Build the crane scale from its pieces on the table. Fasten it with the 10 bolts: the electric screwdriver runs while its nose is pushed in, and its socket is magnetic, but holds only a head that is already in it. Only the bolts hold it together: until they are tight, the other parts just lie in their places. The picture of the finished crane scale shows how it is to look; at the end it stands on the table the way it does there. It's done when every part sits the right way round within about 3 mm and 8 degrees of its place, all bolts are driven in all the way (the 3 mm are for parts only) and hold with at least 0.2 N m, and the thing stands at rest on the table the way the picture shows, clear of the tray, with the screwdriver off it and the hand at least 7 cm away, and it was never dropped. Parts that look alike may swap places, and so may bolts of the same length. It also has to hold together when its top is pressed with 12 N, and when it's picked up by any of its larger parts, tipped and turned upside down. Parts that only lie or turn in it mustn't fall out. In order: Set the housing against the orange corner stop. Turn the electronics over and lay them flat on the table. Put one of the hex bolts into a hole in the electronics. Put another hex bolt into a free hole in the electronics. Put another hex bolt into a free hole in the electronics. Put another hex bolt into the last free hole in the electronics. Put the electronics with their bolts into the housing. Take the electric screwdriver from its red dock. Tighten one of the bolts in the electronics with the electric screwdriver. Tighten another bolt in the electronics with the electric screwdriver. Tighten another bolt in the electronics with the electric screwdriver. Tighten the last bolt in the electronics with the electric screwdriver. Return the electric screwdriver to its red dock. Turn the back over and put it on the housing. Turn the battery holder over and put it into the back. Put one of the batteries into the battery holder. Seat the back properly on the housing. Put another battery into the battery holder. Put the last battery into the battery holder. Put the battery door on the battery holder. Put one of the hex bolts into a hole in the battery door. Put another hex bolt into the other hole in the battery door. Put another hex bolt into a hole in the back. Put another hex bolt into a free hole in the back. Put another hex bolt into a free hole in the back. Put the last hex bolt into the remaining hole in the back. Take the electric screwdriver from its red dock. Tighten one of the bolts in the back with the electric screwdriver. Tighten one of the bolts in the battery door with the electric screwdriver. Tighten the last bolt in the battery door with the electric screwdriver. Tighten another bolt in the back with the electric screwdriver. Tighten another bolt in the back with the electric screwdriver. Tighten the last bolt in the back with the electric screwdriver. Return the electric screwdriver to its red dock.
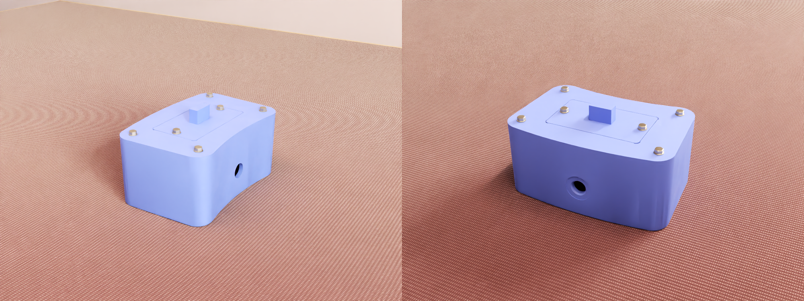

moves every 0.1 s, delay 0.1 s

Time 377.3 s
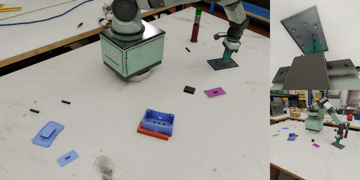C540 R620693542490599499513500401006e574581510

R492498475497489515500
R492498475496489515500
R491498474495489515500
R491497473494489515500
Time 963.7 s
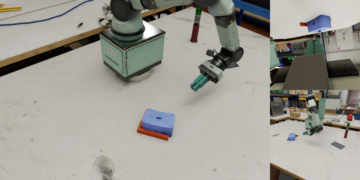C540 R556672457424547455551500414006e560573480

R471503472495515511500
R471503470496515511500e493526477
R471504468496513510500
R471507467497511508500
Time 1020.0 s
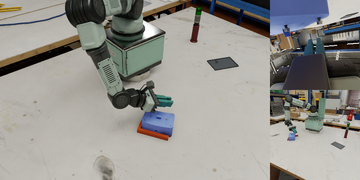C540 R535675442588540527473496596011e457577443

R542501515495498519500
R541501516495498519500
R540500517496499519500
R540500519496499519500
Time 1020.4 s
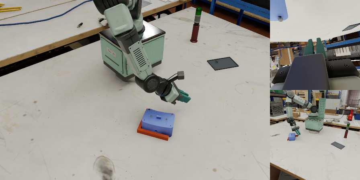C540 R553676448573564525472494596011e476565443

R538501521496499519500
R537502525496499519500
R534503528496499518500
R532504529496498517500e572481540
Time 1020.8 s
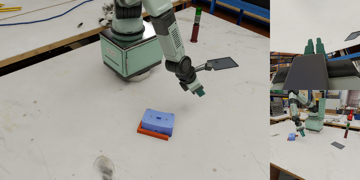C540 R569676458551583522472491596011e502554450

R528503527496499516500e570484548
R527502527496499516500e567488555
R524503527496499516500e560493558
R524504529497499516500
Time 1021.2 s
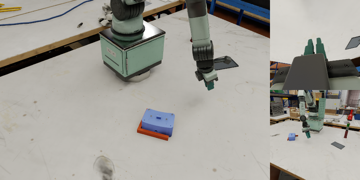C540 R581678470530594518473490596011e532548469

R523503531497499516500
R523502533496499516500
R524502538496499515500
R524504543497499512500
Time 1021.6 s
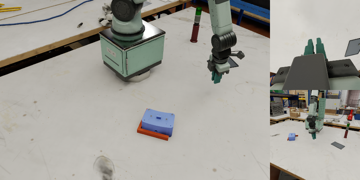C540 R591679483508599514473489596011e554549497

R524505547498499508500
R523505548499500504500
R522505552
R520504552
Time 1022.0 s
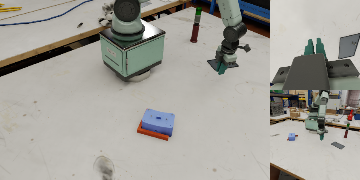C540 R601681503497599512474488596011e563555519

R518504551
R515505551
R511507553
R508508552
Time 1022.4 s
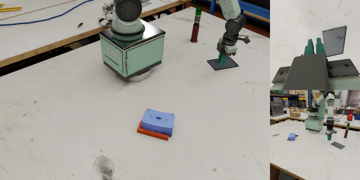C540 R608683525497599512474488596011e565558534

R506511552
R504515553
R501519542
R499521531
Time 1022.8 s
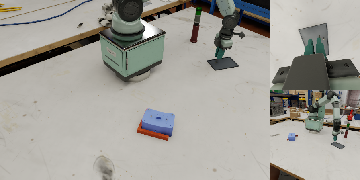C540 R610688547497599512474488596011e565563547

R499519516
R499516508
R500509502
hold
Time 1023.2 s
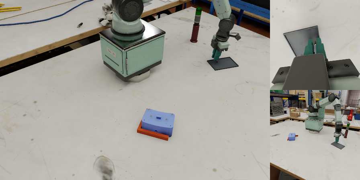C540 R609696553497599512474488596011e566569553

R500500500
hold
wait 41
R505500502
R514501504
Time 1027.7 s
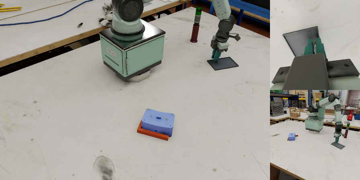C540 R610696553497599512474488596011e567569552

R518502505
R515504504
R509505502
R504506500
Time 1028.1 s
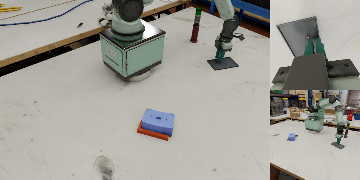C540 R616697555497599512474488596011e568574554

R501506499
R500505500
R500503500500500500500
R500502500
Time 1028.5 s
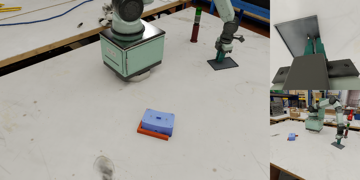C540 R616699555497599512474488596011e569576554

hold
R500500500500500500496
hold
hold
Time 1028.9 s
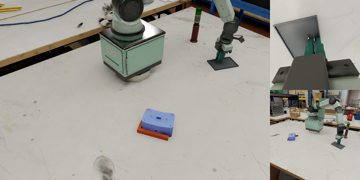C540 R616700555497599512474488596006e569576554

R500500500500500500497
hold
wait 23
R500495500
R500488499
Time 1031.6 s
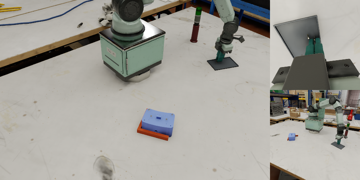C540 R616700555497599512474488596006e569576554

R499478493
R497470485500499500500
R495467471500498501500
R493471459500497501500
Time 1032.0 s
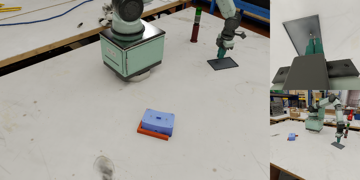C540 R616691552498599512473488596006e567569552

R492478452500496500500
R490483449500495500500
R487488450500495501500
R484491452500495501500
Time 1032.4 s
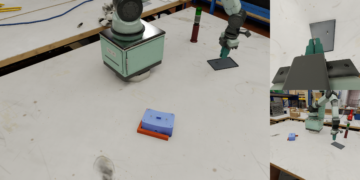C540 R613681533497599512468488594006e565559541

R482492452500495500500
R480490452500496500500
R479492450499496500500
R479495450500495499500
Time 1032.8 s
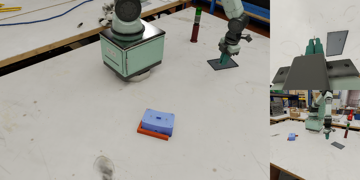C540 R605677512496599512462487591006e563554527

R477498451501495496500
R476499454503495491500
R476498459504496487500
R476495458505496484500
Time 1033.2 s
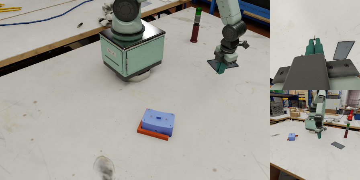C540 R595676491501599513454489588006e558549510

R476495459506495483500
R476495460507495483500
R475496461507496483500
R473498462508496483500
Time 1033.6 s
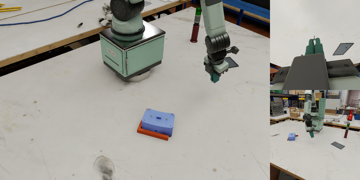C540 R585674474524595522447494584006e540545481

R471498461508496482500
R473498464508495483500
R471498464508496483500
R470500465509496483500
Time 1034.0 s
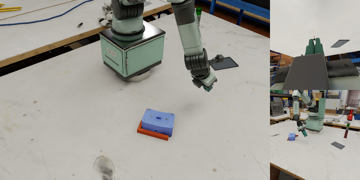C540 R574673458544583534441499580006e517551457

R470501466509497483500
R468501466509497483500
R465501467509499483500
R464501468509500483500
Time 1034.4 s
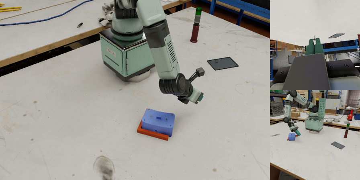C540 R561672443561565546437504578006e497563444

R463500468509500483500
R461500467510500483500
R462503469509500485500
R463507472507500488500
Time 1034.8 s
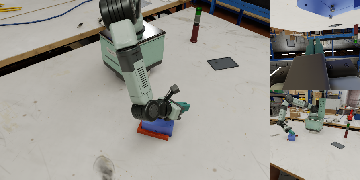C540 R545672430574541553439510578006e481579437

R471510479504500492500
R480512486502500496500
R489512492501500498500
R496511497
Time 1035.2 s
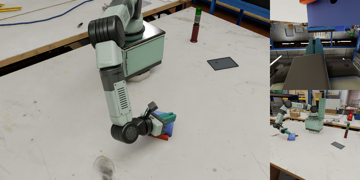C540 R532676420579527556440512579006e473594434

R500507499
hold
hold
hold
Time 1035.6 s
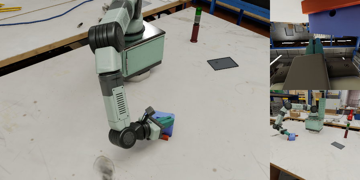C540 R531679419579527556440512579006e473598434

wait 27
R500502500
R500504500
R500505500
R501505500
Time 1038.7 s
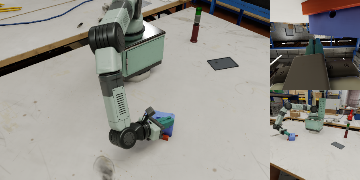C540 R531680419579527556440512579006e473599434

R501504499
R501502498
R501501499
R502500501
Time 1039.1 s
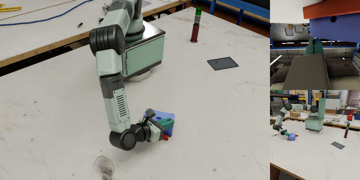C540 R532681419579527556440512579006e473601434

R501500501
R500501501
R499501500
hold
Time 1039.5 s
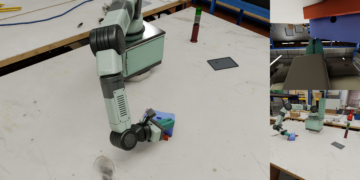C540 R532682419579527556440512579006e473601434

hold
R500500500
R501500500
hold
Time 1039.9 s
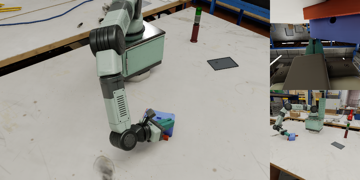C540 R532682419579527556440512579006e473601434

hold
hold
hold
R500501499
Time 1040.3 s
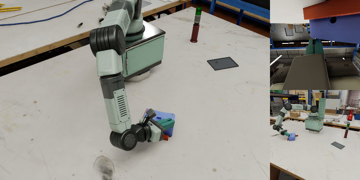C540 R532682419579527556440512579006e474601434

hold
hold
hold
hold
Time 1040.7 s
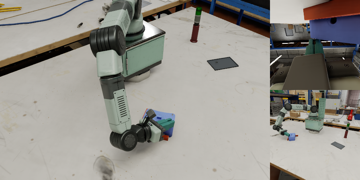C540 R532682419579527556440512579006e474601434

hold
hold
hold
hold
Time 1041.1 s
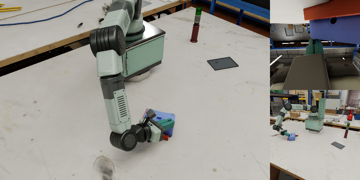C540 R532682419579527556440512579006e474601434

hold
R500501500500500500515
R500501500500500500505
hold
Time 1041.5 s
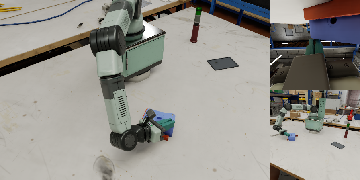C540 R532682419579527556440512579006e474601434

hold
hold
hold
hold
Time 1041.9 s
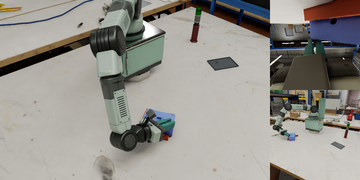C540 R532682419579527556440512579011e474601434

hold
hold
hold
hold
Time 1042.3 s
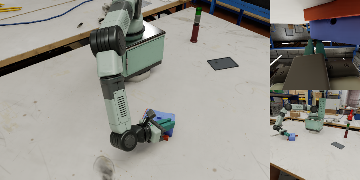C540 R532682419579527556440512579011e474601434

hold
hold
hold
hold
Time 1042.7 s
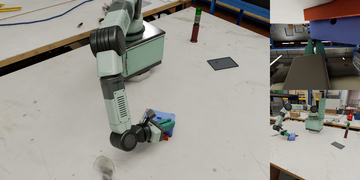C540 R532682419579527556440512579011e474601434

hold
hold
hold
hold
